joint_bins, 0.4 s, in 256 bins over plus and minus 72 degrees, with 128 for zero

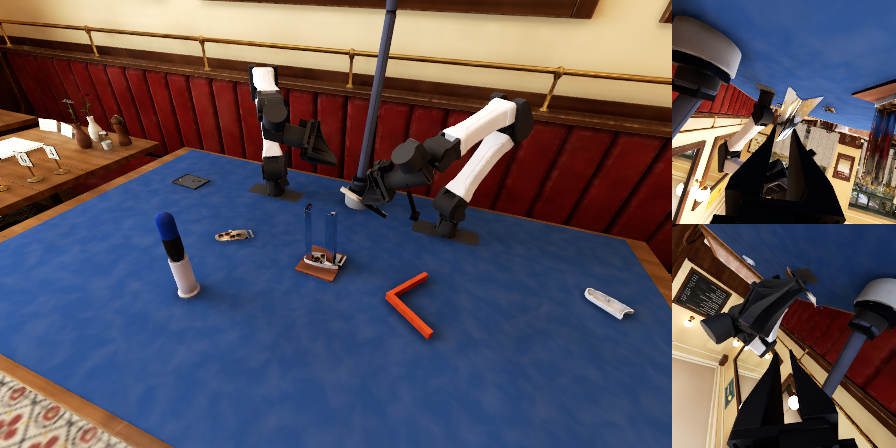R joints 36 -37 137 33 21 -90, 171 -43 214, -34 91 -24, -56 -40 -73, 15. L joints 41 -36 148 22 42 -29, 164 61 115, -12 -88 -46, 99 -9 -10, 20. Camera 900 226 560, -77 -26 -58, -35 94 4

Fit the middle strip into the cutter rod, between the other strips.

128 128 128 128 128 128 51 121 114 128 126 115 135 57
